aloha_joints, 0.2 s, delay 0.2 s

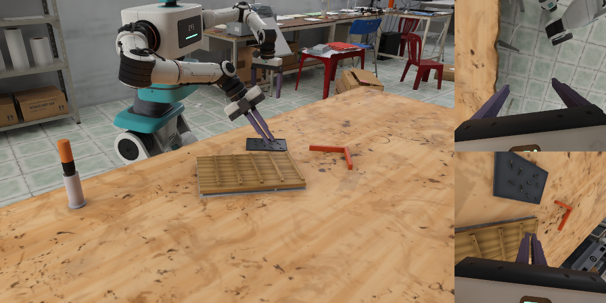R joints 86 59 -101 124 -137 66 -31, 521 -235 86, 61 1 -79, 75 31 58, 6. L joints 101 68 -113 121 -93 77 -50, 376 299 62, 0 0 -100, -97 23 0, 116. Torso joints 305. Base. Camera 751 -1279 580, -30 84 -45, 94 34 0
[1.771, 1.179, -1.976, 2.120, -1.627, 1.345, -0.874, 0.90, 1.494, 1.032, -1.764, 2.156, -2.390, 1.151, -0.544, 0.05, 0.305, 0.000, 0.000, 0.000]

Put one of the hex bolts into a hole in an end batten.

[1.768, 1.178, -1.978, 2.119, -1.631, 1.342, -0.873, 0.90, 1.423, 1.146, -1.667, 1.952, -2.211, 0.860, -0.278, 0.00, 0.307, 0.000, 0.000, 0.000]
